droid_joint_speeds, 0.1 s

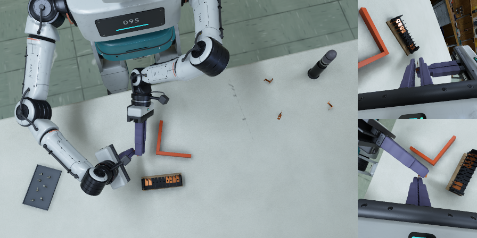R joints 69 24 -62 66 97 -105 122, 473 -101 95, -41 36 -84, 91 24 -34, 1. L joints 108 -8 -132 117 28 -75 -147, 475 -67 102, 82 -24 -51, 41 -37 83, 12. Torso joints 309. Base. Camera 727 7 1278, -27 7 -96, 22 97 1

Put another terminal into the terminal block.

[0.00, 0.00, 0.00, -0.01, 0.00, 0.00, 0.00, 1.00, -0.03, 0.01, -0.02, 0.01, -0.06, -0.03, 0.04, 1.00, 0.000, 0.000, 0.000, 0.00]
